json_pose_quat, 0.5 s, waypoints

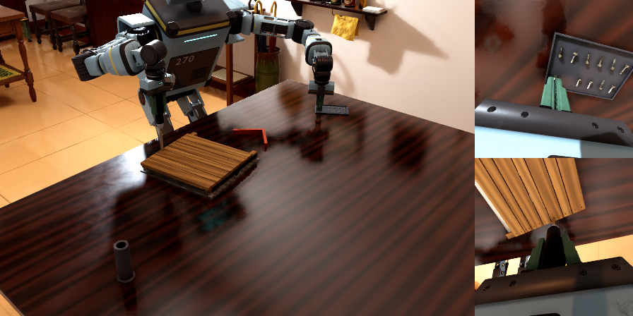R 503 -409 210, 0 -1 -100, 17 -99 1, 30. L 560 366 24, 0 0 -100, 72 69 0, 2. Base. Camera 1921 -1150 920, -69 53 -50, 61 79 0
{"right": {"position": [0.503, -0.409, 0.210], "rotation": [0.004, 0.996, 0.086, 0.000], "gripper": 0.030}, "left": {"position": [0.560, 0.366, 0.024], "rotation": [0.000, 0.391, 0.920, 0.000], "gripper": 0.002}, "base": [0.000, 0.000, 0.000]}

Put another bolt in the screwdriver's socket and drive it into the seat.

{"right": {"position": [0.505, -0.362, 0.259], "rotation": [0.002, 0.996, 0.086, 0.002], "gripper": 0.000}, "left": {"position": [0.557, 0.335, 0.055], "rotation": [0.051, 0.547, 0.834, -0.049], "gripper": 0.003}}
